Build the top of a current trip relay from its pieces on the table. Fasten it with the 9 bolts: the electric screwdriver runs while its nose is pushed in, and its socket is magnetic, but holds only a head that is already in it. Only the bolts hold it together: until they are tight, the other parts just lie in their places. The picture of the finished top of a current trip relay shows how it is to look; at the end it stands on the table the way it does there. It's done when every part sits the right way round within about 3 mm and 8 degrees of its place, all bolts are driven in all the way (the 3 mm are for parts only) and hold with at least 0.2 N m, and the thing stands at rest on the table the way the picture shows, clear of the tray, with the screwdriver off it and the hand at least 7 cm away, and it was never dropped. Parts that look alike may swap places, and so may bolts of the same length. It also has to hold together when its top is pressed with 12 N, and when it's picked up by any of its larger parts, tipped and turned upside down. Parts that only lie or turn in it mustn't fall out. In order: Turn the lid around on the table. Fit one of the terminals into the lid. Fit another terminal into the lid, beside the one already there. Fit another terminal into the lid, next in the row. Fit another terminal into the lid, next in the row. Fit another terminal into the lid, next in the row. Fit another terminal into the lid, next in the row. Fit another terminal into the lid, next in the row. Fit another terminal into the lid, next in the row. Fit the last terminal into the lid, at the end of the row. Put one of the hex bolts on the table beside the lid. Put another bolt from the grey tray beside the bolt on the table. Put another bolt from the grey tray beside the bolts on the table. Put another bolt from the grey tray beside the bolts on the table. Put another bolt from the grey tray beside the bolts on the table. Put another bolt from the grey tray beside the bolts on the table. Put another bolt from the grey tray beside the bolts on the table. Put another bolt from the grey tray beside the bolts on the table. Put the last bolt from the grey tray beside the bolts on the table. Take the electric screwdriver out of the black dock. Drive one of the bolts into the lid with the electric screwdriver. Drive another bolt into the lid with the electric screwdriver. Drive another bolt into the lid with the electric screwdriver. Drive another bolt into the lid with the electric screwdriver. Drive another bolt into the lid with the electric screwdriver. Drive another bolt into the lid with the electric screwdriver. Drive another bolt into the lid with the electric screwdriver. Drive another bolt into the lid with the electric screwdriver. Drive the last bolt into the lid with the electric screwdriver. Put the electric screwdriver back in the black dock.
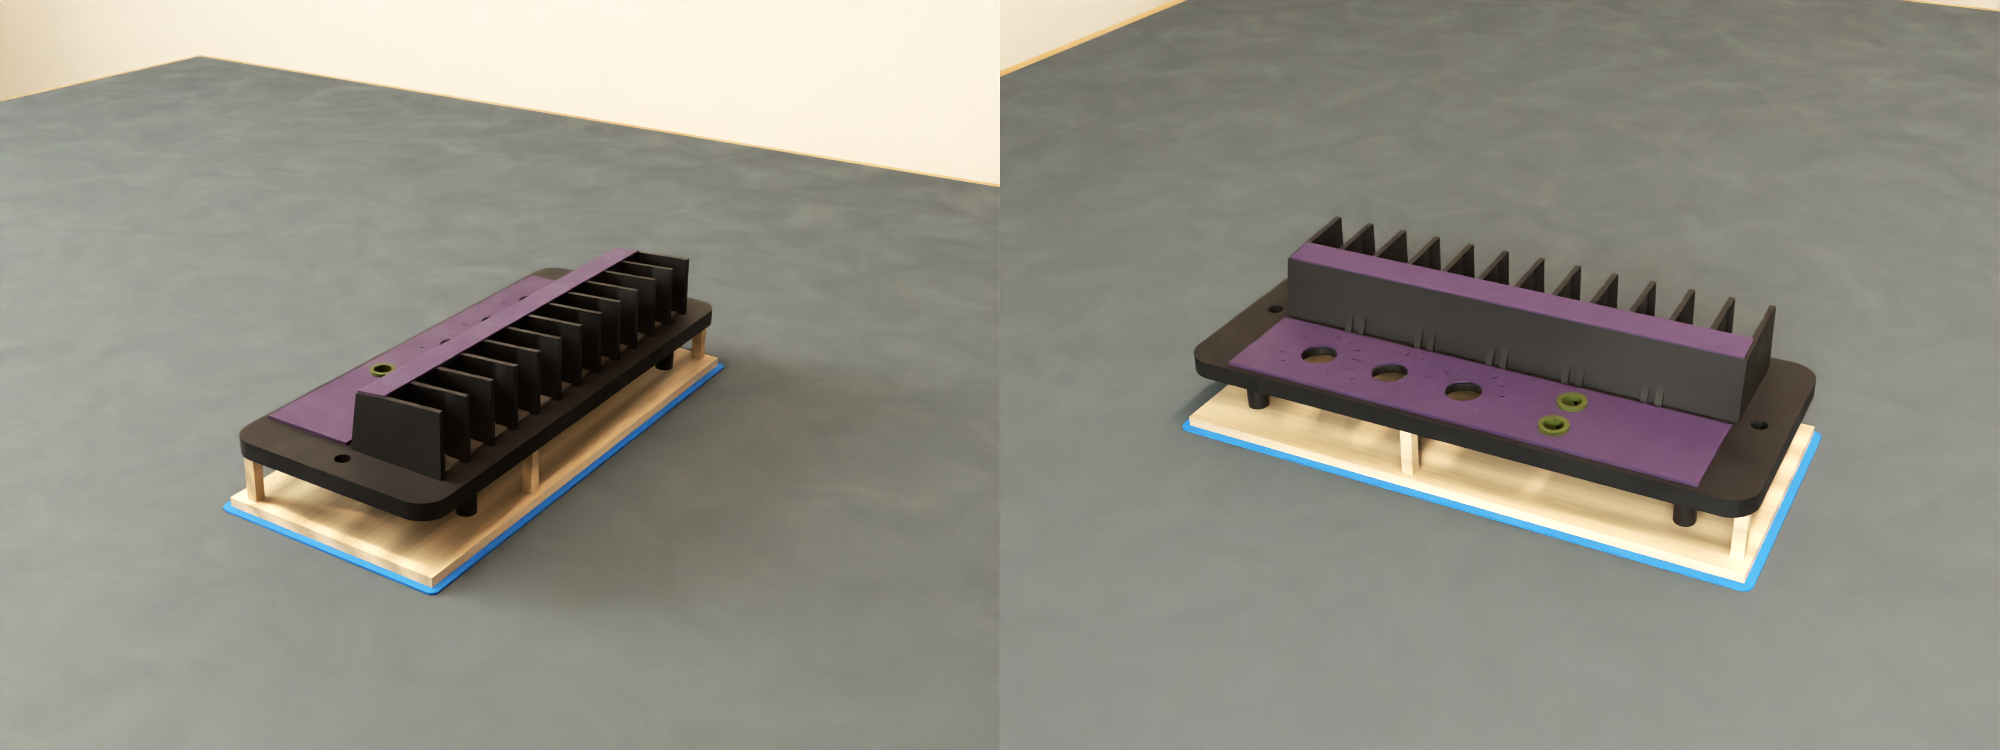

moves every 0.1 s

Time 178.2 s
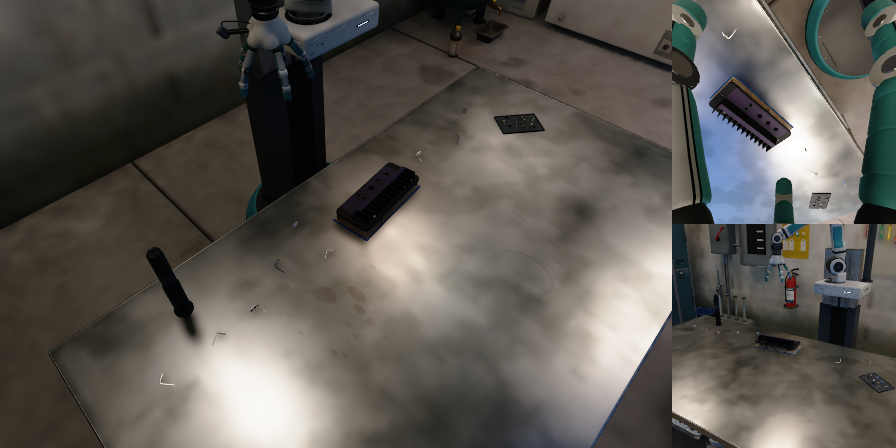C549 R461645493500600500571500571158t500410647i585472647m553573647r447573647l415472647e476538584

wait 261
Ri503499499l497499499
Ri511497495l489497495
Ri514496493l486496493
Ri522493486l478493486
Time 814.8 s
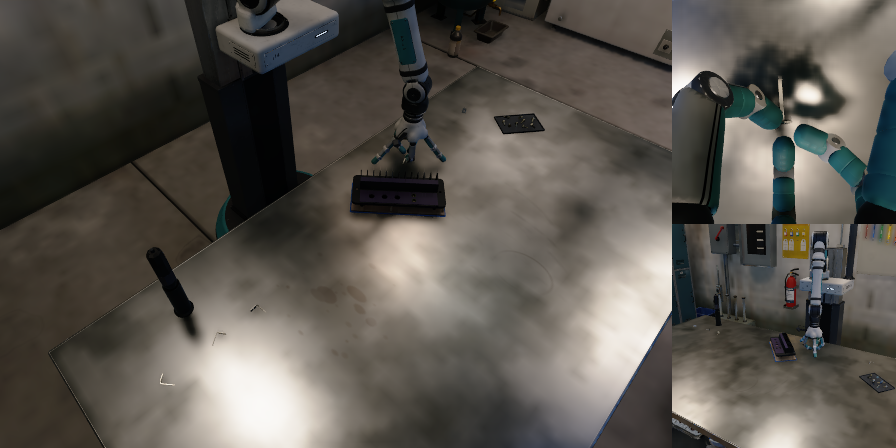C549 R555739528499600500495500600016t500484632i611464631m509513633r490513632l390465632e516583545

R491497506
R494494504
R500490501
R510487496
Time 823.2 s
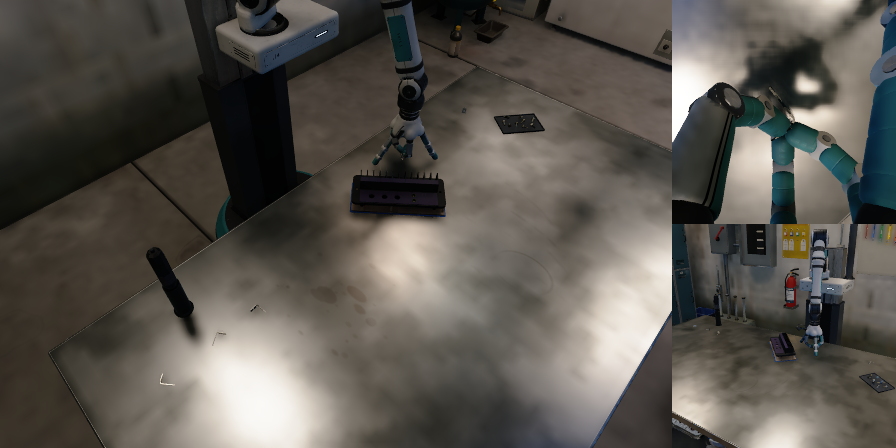C549 R553737529500600500486500599000t500493632i600467640m505506633r494507632l404469643e515581546

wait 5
Rr504497496
hold
hold
Rm499497499
hold
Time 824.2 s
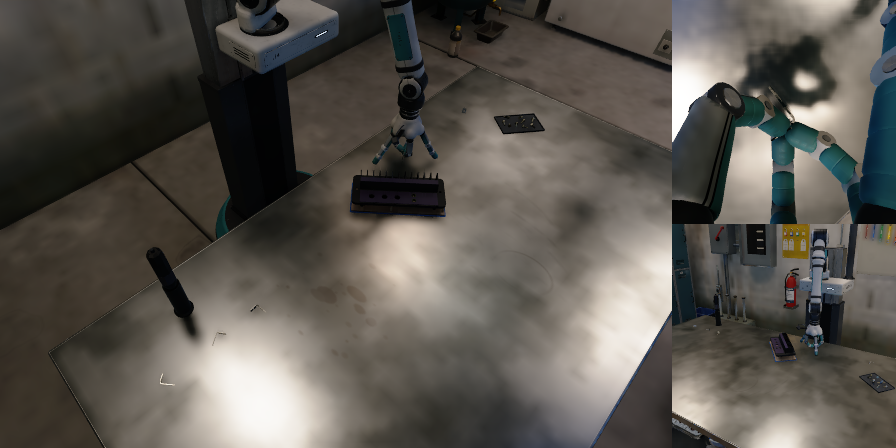C549 R553736529500600500486500599000t500493632i600467640m505506633r494507632l404469643e515581546

hold
R499498499500502500500m499498499r502498498
R499495498500507500500i501500499l495499497
R499491497500514500500i502499499m499499499l494498496
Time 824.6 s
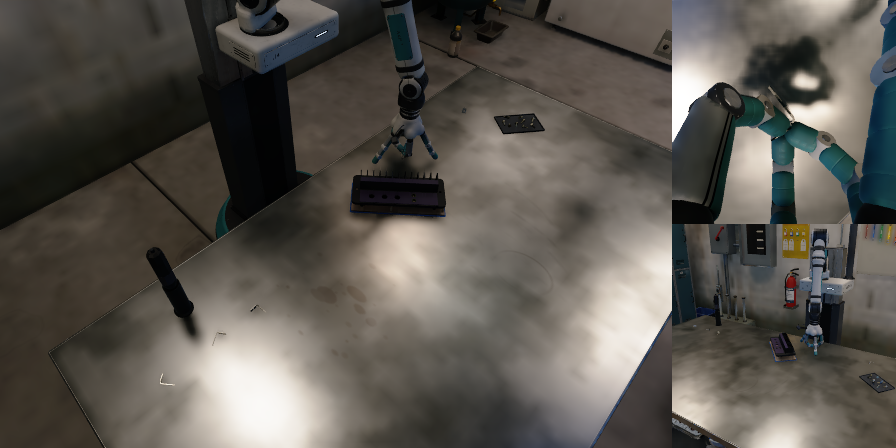C549 R553736529500600500490500600000t500493633i600468640m505506633r494507632l404469642e514580546

R500485496500524500500t500503498r502499499l493498495
R501480495500533500500i501500499m500499500
R501477493501539500500t500502498i501500499l496499497
R500476492501542500500
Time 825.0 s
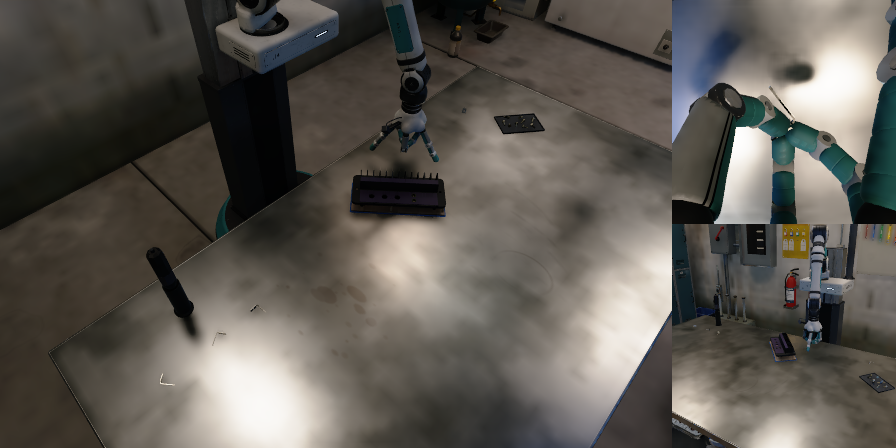C549 R554728527500600500535500594000t500493633i601467639m505507633r494507633l399467639e511575546

R500476492500543501500i500500499m498498498l496498496
R500475493500543501500i499500500
R501475492500543501500l496499497
R500477491501543501500
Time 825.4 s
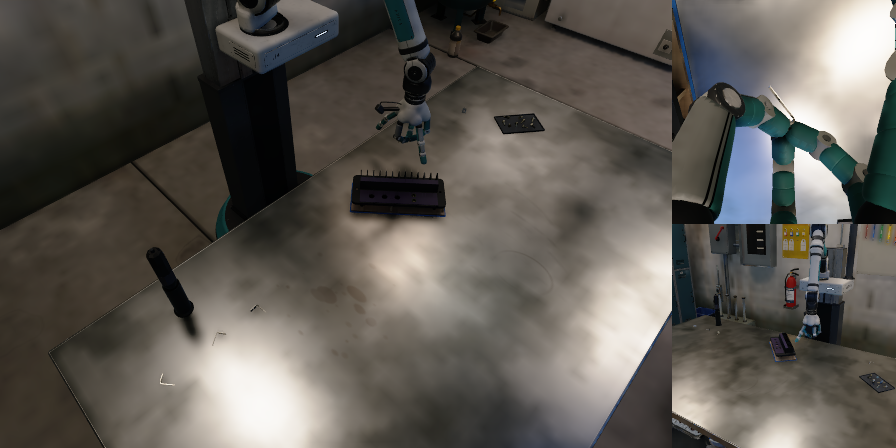C549 R554718523499600501584500555000t500493632i600467639m505506633r494507633l399467639e506569546

R501481489501543501500
R502485486500542501500i501500500
R502490483500542501500l499499499
R502494479500543501500
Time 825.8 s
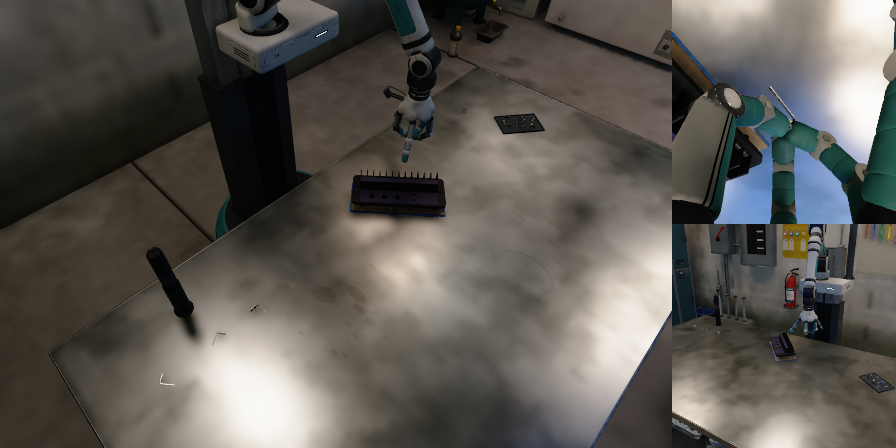C549 R555712519498600502600502503000t500493632i601467638m505506633r494507633l394466636e503567545

R502498476500543501500
R503499475500543501500
R504499476500542501500l499500499
R504498476500542501500
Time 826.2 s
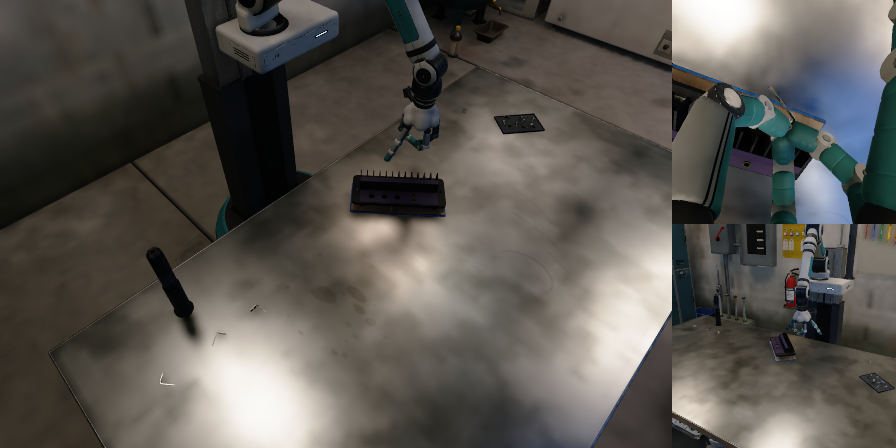C549 R558711508498600503577503437000t500493632i601467639m505506633r494507633l395466636e503570540

R502499476500543501500
R502498475500543501500
R503499475500542502500t500502499
R504500474500542502500
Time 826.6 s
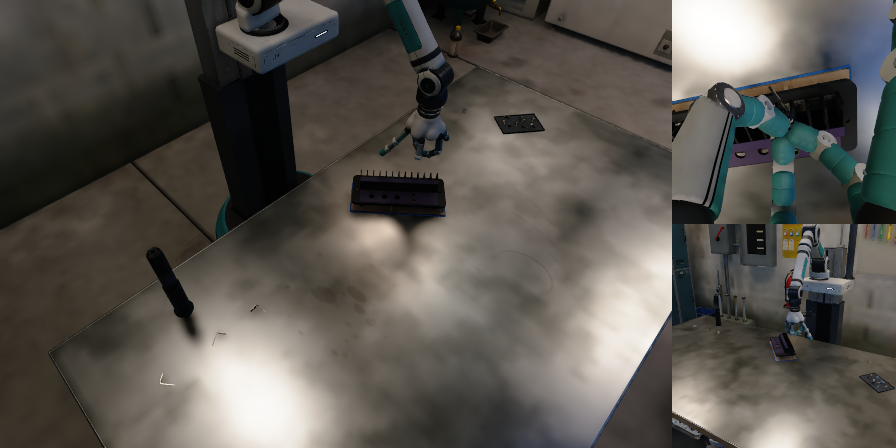C549 R560711497498600505525505403000t500493632i601467639m505506633r494507633l397467637e503574534

R503501475500543502500
R503500476500543501500
R503500476500542501500
R503499475500542502500
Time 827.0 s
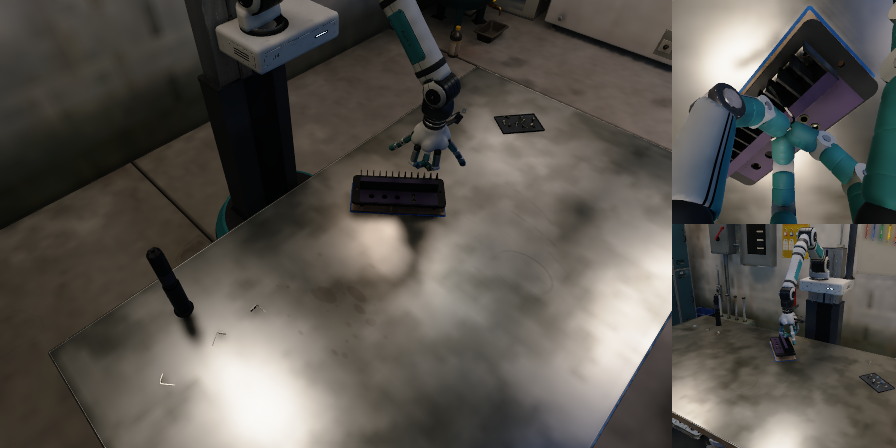C549 R561712488499600506470505405000t500493633i601467639m505507633r494507633l397467637e504579529

R503500475501543502500
R503501477501543502500
R502504479500542502500
R501508481500542502500
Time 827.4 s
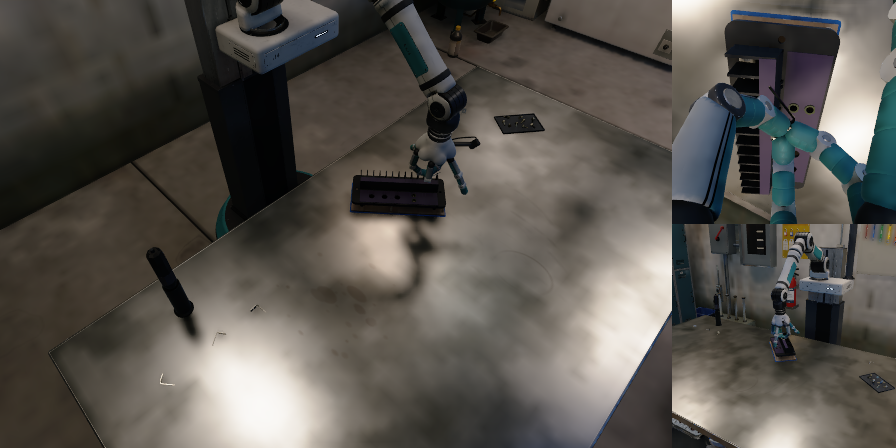C549 R563713478499600508420504441000t500493633i601467639m505507633r494507633l397467637e504586524

R501513483501542503500
R501516485501541503500
R502517487500538502500
R501514490500532502500
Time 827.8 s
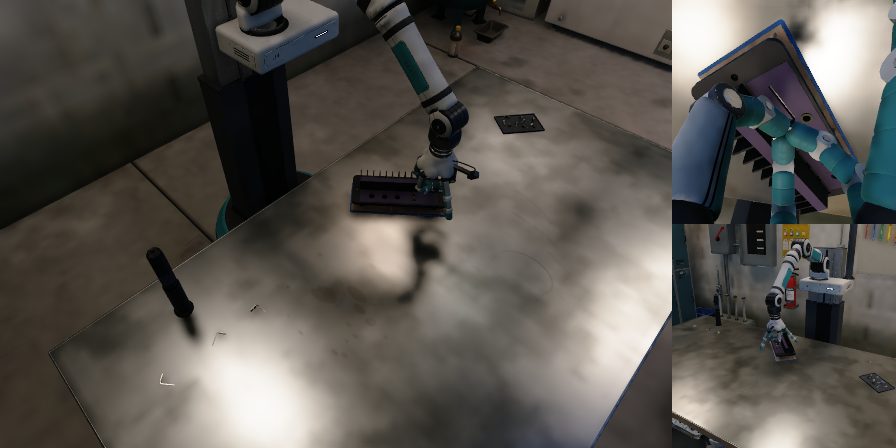C549 R565719471500600509400500497000t500493633i601467639m505506633r494507633l397467637e505594519

R500510494500523501500
R499506496500514501500
R499502499500507500500
hold
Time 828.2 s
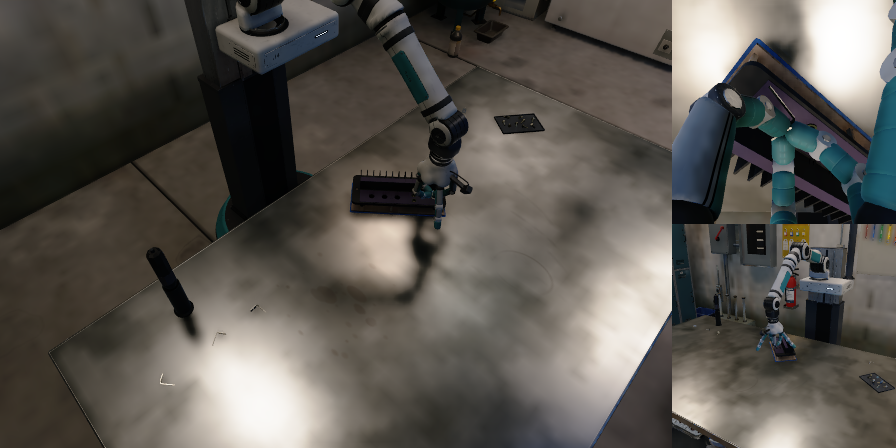C549 R565723468500600509404498528000t500493633i601467639m505506633r494507633l397467637e506598518

hold
hold
hold
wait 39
R498504500500498500500
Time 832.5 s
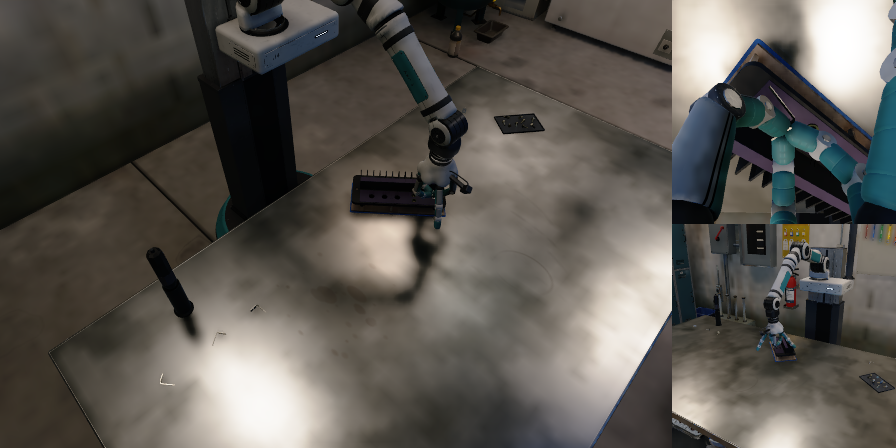C549 R565723468501600509404498528000t500493633i601467639m505506633r494507633l396466637e506598518

R498509500500496500500
R498515500499496499500
R499517499498495499500
R499514499
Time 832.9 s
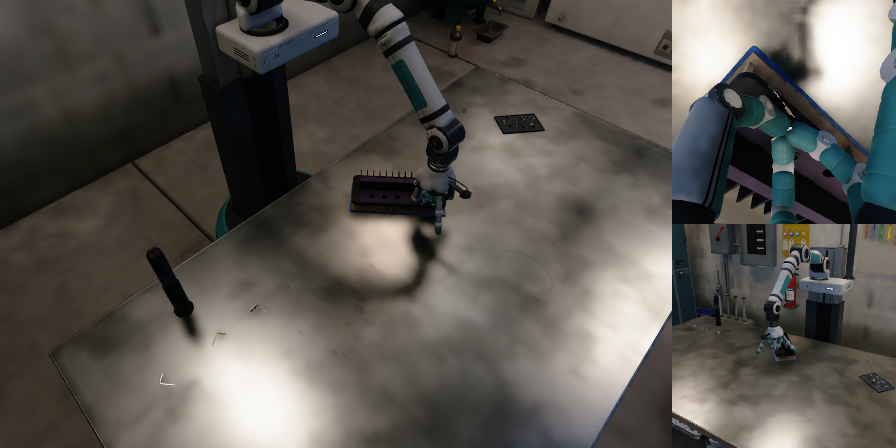C549 R565730468500600508402499521000t500493633i601467639m505506633r494507633l396466637e507602517

R498508500
R498503500
hold
R499499500
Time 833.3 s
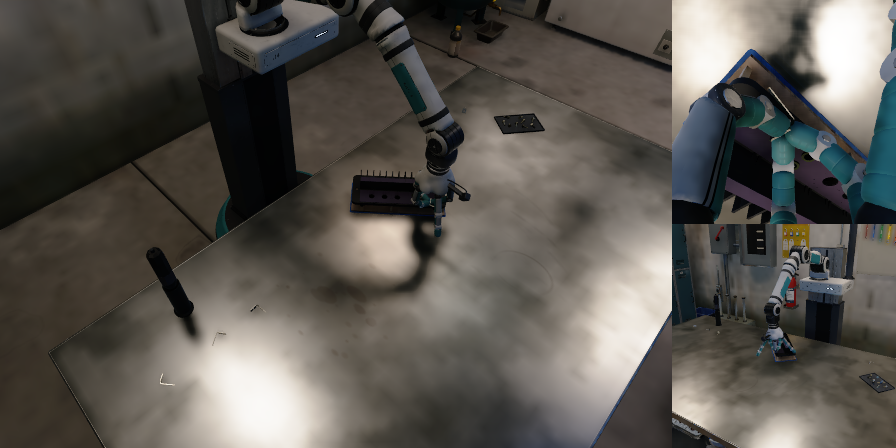C549 R565731468501600508402499521000t500493633i601467639m505506633r494507633l396466637e507603517

hold
hold
R499499500
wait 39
Rt500501500m499499500r501500500l499500500
Rt500499500m500501500r500501500
hold
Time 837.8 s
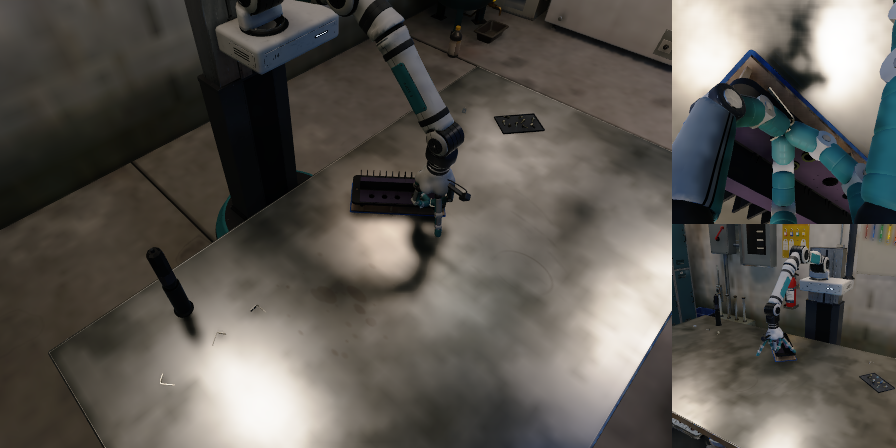C549 R565731468501600508402499521000t500493633i601467639m505507633r494507633l396466637e507603517

Rt500498500m501501500r499501500l500499500
Rm501501500r499501500l500499500
Rt500495500i505498497m502503500r498503500l497499498
Ri508497494l495499496
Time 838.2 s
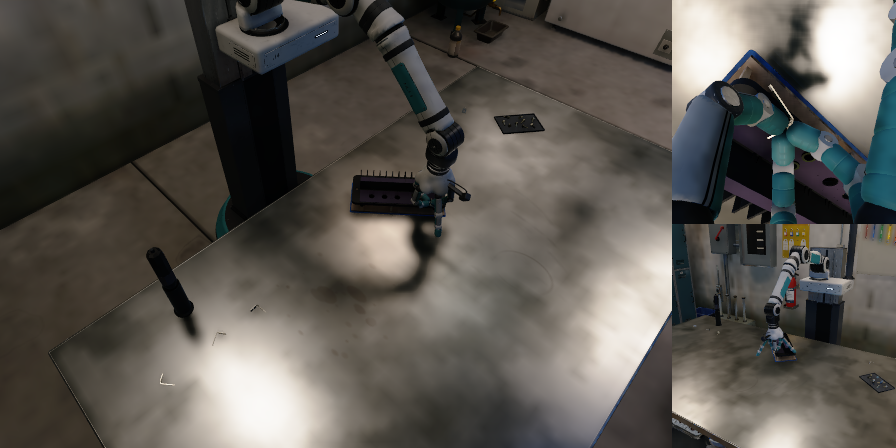C549 R565731468501600508402499521004t500491633i602467638m506508633r493508633l394465636e507603517

Ri509497493r499502500
Ri507498494l496499496
Rt500499500i504499496r500501500l496499496
Rt500496500i503499497m502504499r498504500
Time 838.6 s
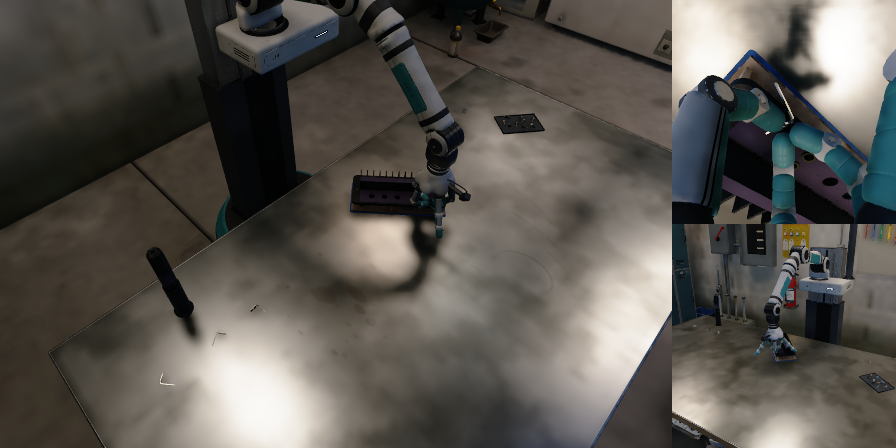C549 R565731468501600508402499521009t500487633i610464632m508510633r492510633l391465633e507603517

Rt500496500i503499497m503504499l498499498
R499499499r498503500
Rt500498500
Ri503499497l496499496
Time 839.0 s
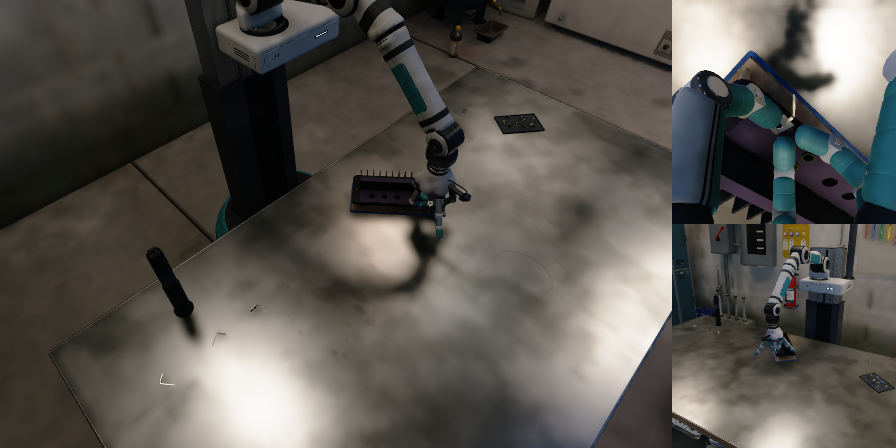C549 R565731467501600508402499521018t500483633i611464631m510514632r490514633l392465633e507604517

Rr499501500
Rt500496500m502504500r497504500
R499500501t500495500
Rm502503500l494498494
hold
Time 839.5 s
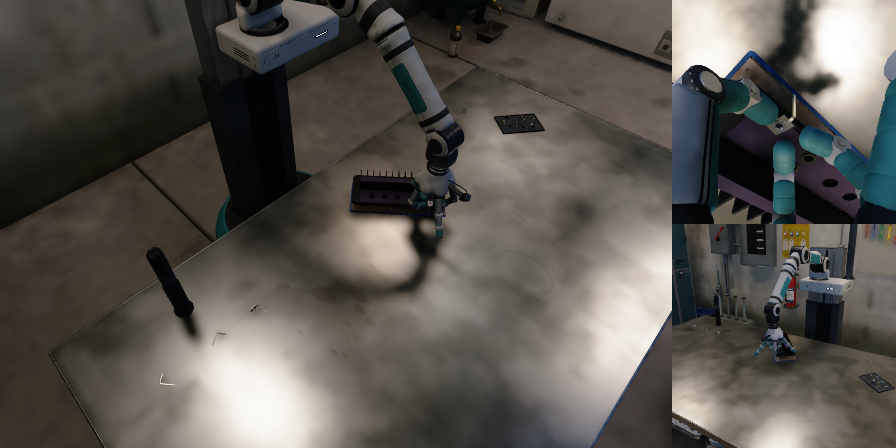C549 R565732468501600508402499521025t500479633i611464631m512517632r488517633l392465633e507604517

Rt500499500l496499496
Rt500499500m501501500r499501500l496499496
Rt500495500m502503500r498503500
Rt500496500l496498496
hold
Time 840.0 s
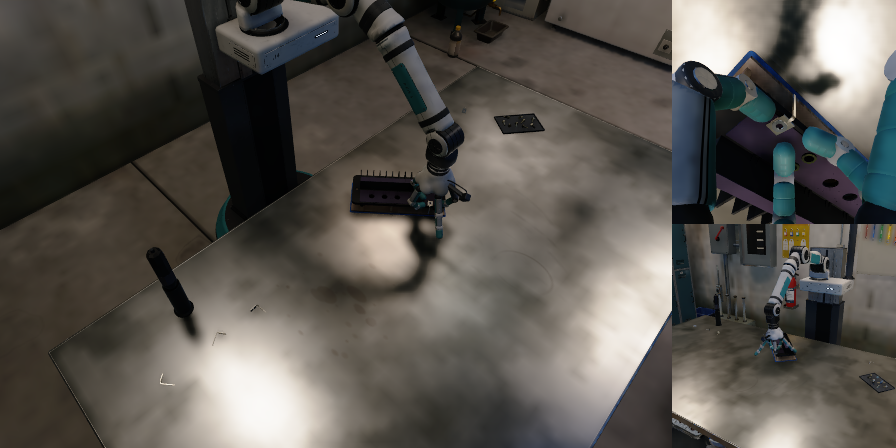C549 R565732468501600508402499521032t500475632i612464630m514519632r486519633l390465632e507604517

Rr499501500
R499498500m501501500
R499496499
R498492499
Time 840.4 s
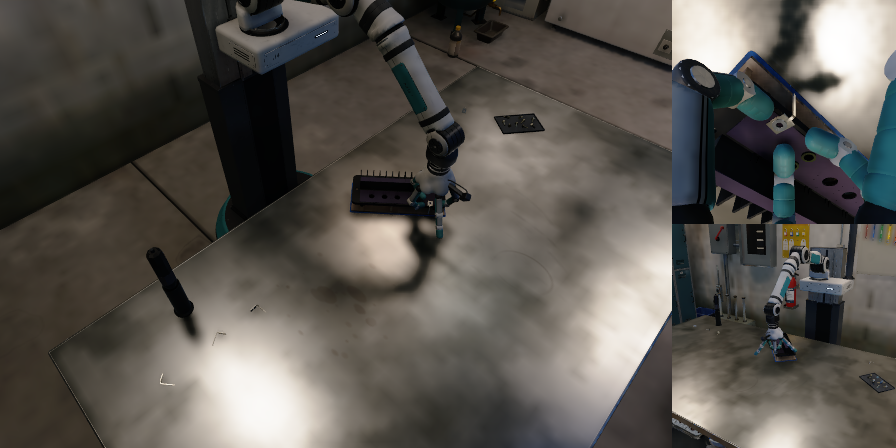C549 R565731467501600508402499521035t500474632i612464630m515521632r485520633l389464631e507604517

R497488499
R498484500
R498482500500497499500
R499485500500480498500
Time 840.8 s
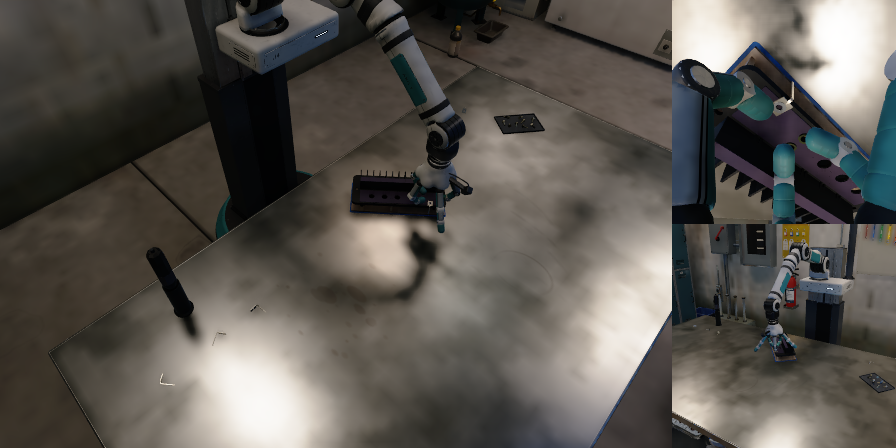C549 R565725467501600507401500516035t500474632i612464630m515521632r485520633l389464631e506599518

R499490500500460497500
R499495501500450497500
R500497501500448496500
R500498501500447495500
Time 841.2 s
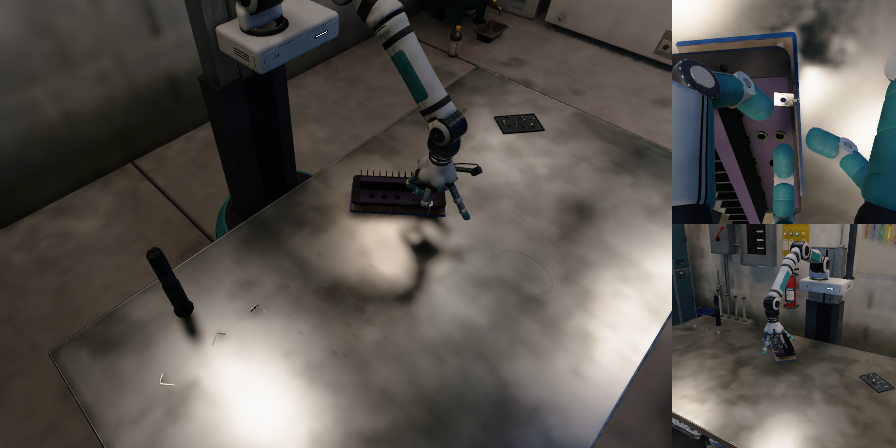C549 R565723467501600508411504455035t500474632i612464630m515521632r485520633l389464631e506598518

R499499500500447495500
R499499500500448495500
R499499500500448495500
R499499500500447495500
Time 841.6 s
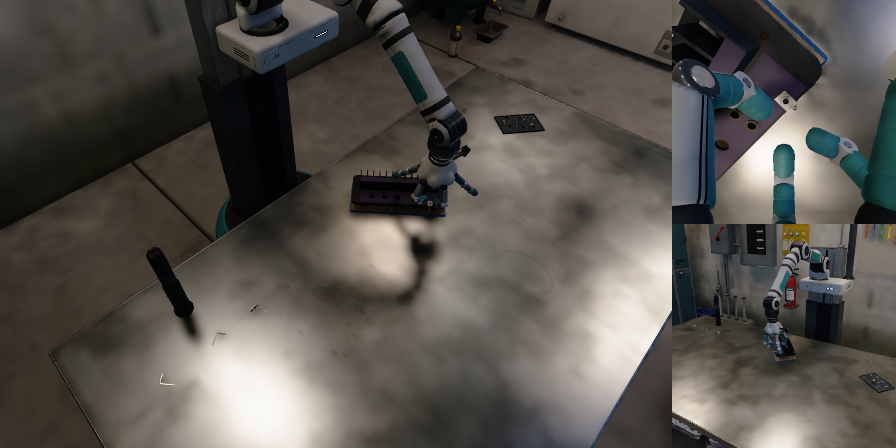C549 R565723468501600509478509403035t500474632i612464630m515521632r485520633l389464631e506598518

R499498500499447495500
R499498500499448495500
R499498501500448495500
R498499501500448495500
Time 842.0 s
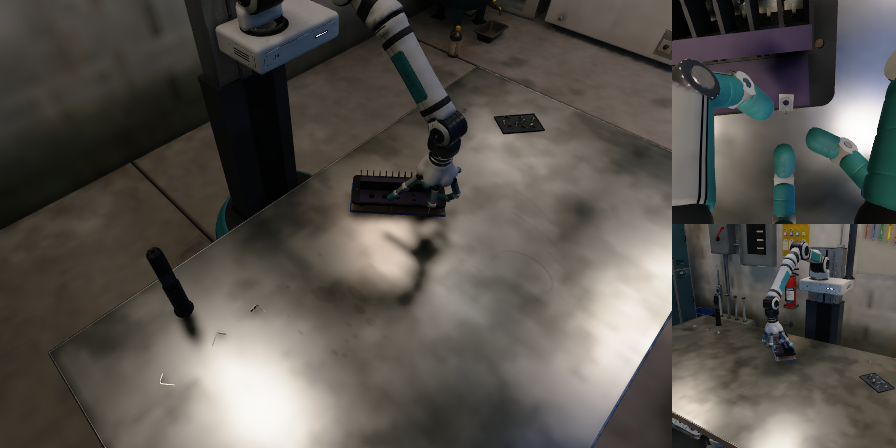C549 R565723468501599510552508415035t500474632i612464630m515521632r485520633l389464631e505598518

R498499500499447495500
R499499500499447494500
R499498500500448494500
R499499500500448495500
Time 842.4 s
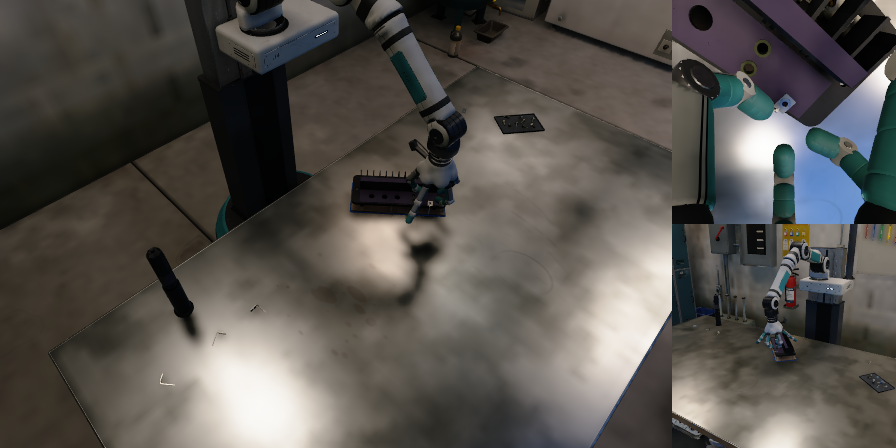C549 R565722468502599511597501476035t500474632i612464630m515521632r485520633l389464631e505598517

R499499501499448494500
R499499501499447494500
R499498500499447494500
R499498500499448494500
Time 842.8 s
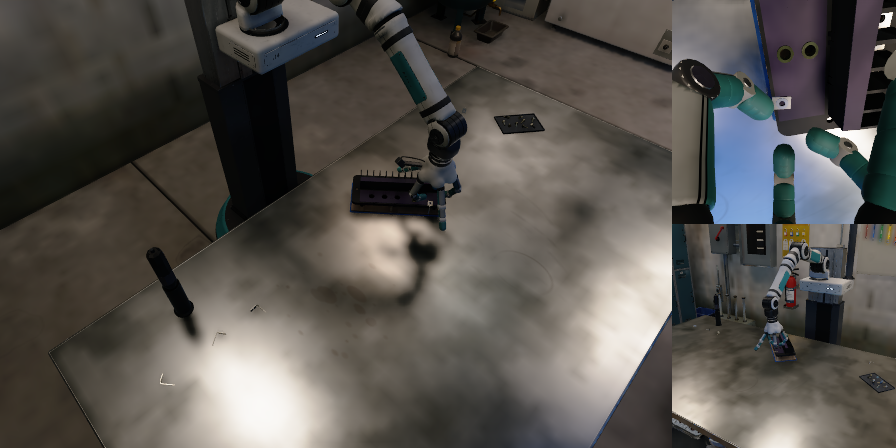C549 R565722468502599511586493551035t500474632i612464630m515521632r485520633l389464631e505598517

R499499500499449493500
R499499500499455494500
R499499500500462495500
R500499500500466496500
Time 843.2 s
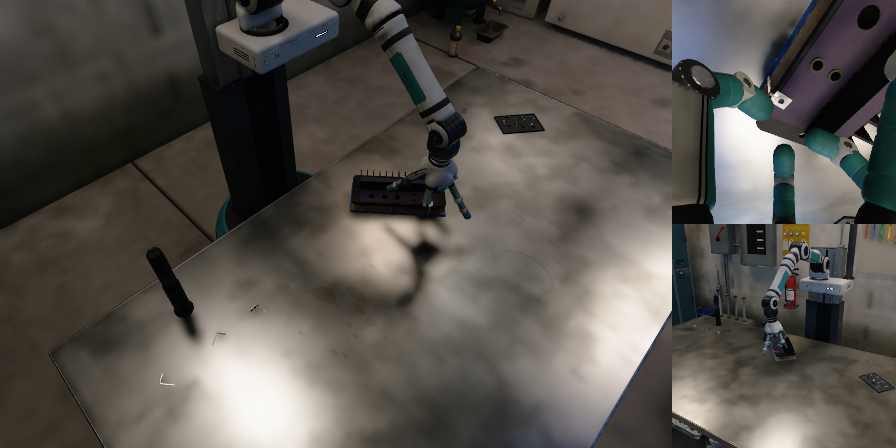C549 R565722468503599512538487592035t500474632i612464630m515521632r485520633l389464631e505598517

R500500499499469496500
R502503500499479497500
R505505500
R506506499
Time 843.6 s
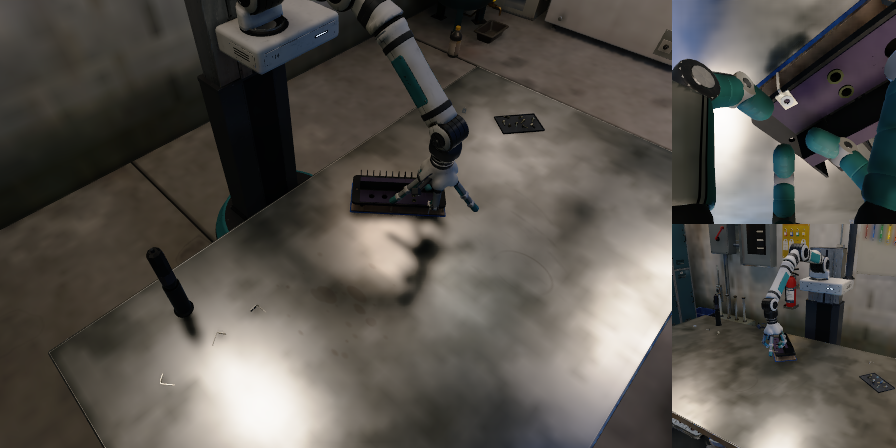C549 R567724467503599512514487598035t500474632i612464630m515521632r485520633l389464631e506601517

R504504498500500500500
R501502499
hold
hold
R499499500
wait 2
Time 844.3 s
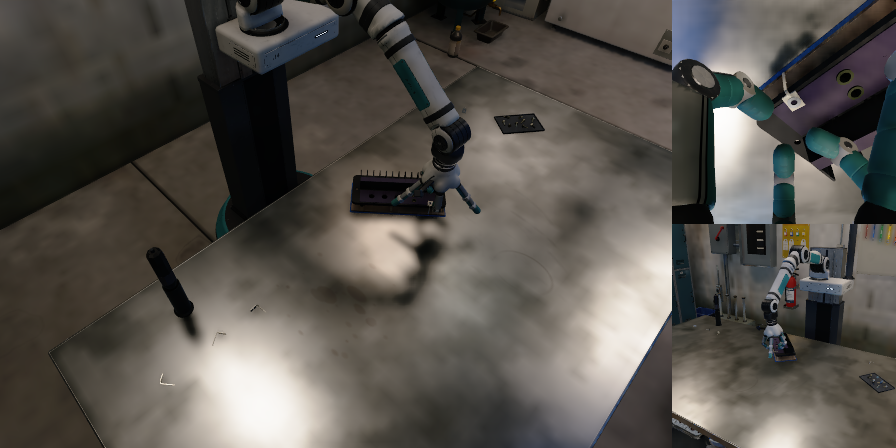C549 R568725467503599512514487598035t500474632i612464630m515521632r485520633l389464631e507603516

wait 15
R498500500t500503500i501500499m498498500r501498500
R496504500500502500500t500502499m499499499r501498499l499500499
R494508501500503500500t500505498i498500501m497496498r503496498l501501501
R493511501501504501500t500507496i496501504m496494496r505494496l505502504
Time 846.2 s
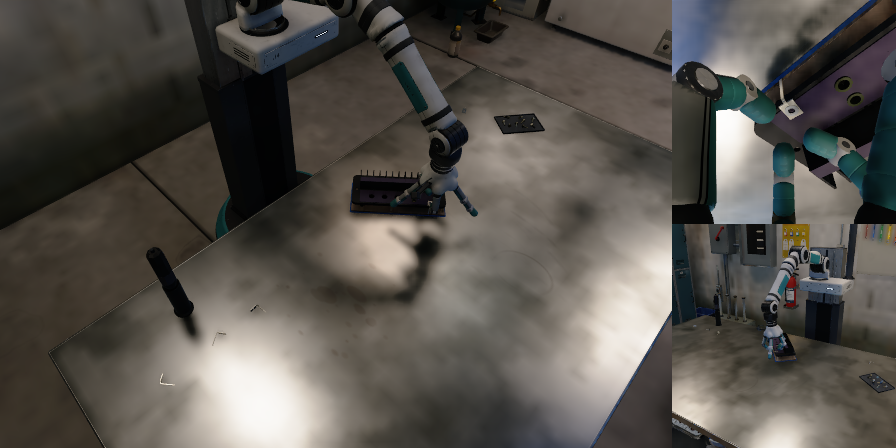C549 R567728467503599512517487598029t500478631i609465633m513519631r487518632l390464632e506604516

R493511501501504501500t500507496i494502505l506502505
R494510501t500498502i505498495m501501502r499502502l495498495
R497506502i505498495r497504503l495498495
R499504502i507498494
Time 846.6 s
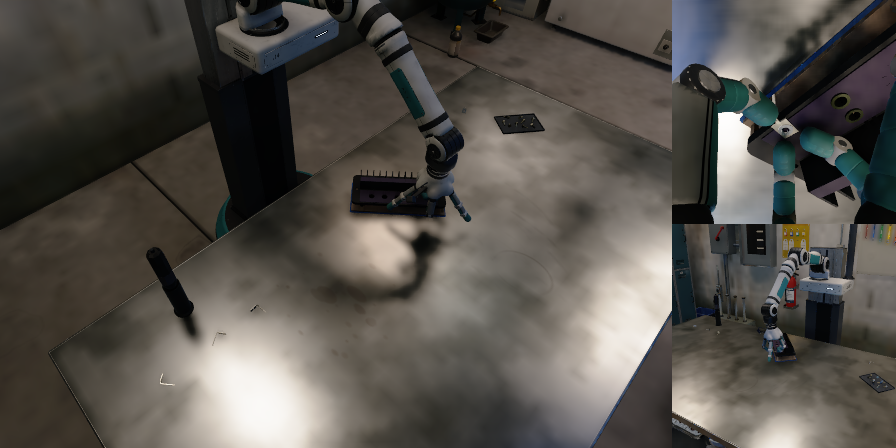C549 R565732467502599513520487597026t500479631i609464632m512517631r488517632l393465635e506606515

R499503501l497499497
R499501501500501500500
Rt500502500m499499500r500499500l493498494
Rt500505500m497497500r502496500
